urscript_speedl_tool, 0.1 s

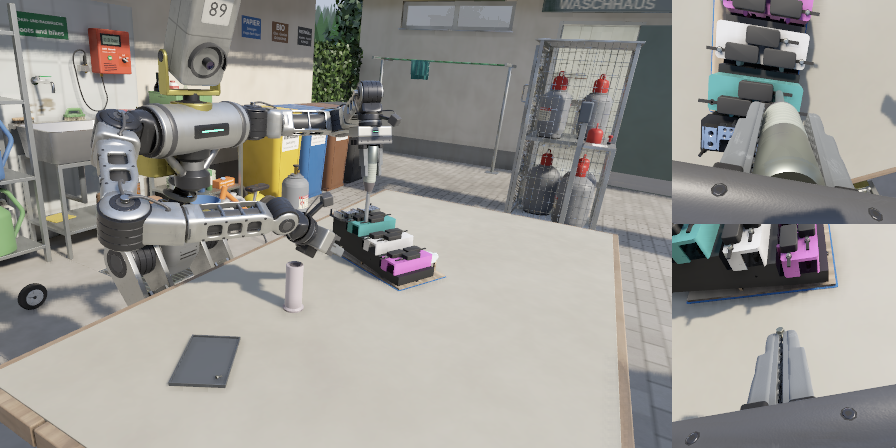R 29 407 1007, 59 56 58, 70 1 -71, 2. L 114 260 1231, 10 98 -16, -86 0 -52, 34. Base. Camera 526, 2 32 95, 100 -7 0

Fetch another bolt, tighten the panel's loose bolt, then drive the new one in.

speedl(in_tool([0.000, 0.000, 0.000, 0.00, 0.00, 0.00]), a=5) # right
rq_move(255) # right
speedl(in_tool([0.000, 0.000, 0.000, 0.00, 0.00, 0.00]), a=5) # left
rq_move(200) # left
set_base([0.000, 0.000, 0.00])
